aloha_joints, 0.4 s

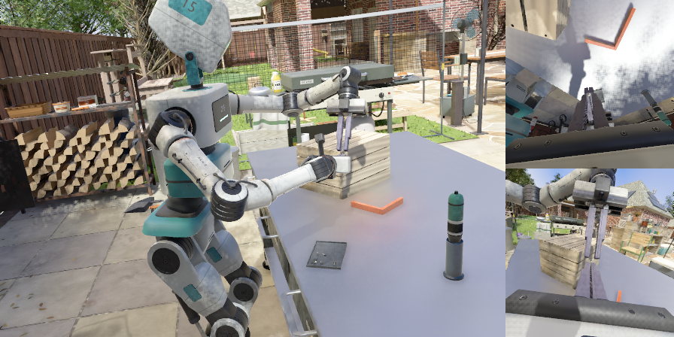R joints 54 39 -67 96 -53 26 -67, 526 48 967, 26 95 -16, 97 -26 0, 2. L joints 79 24 -57 70 -82 98 122, 531 61 1001, -14 -50 -85, 97 -26 0, 12. Torso joints 333. Base. Camera 546 -1351 1380, -22 93 -29, 97 20 -11
[1.377, 0.417, -0.987, 1.223, -1.430, 1.707, 2.129, 0.09, 0.934, 0.674, -1.168, 1.675, -0.918, 0.454, -1.166, 0.01, 0.333, 0.000, 0.000, 0.000]

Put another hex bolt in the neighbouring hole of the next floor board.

[1.363, 0.415, -0.992, 1.241, -1.437, 1.691, 2.140, 0.09, 0.934, 0.674, -1.168, 1.675, -0.918, 0.454, -1.166, 0.00, 0.333, 0.000, 0.000, 0.000]
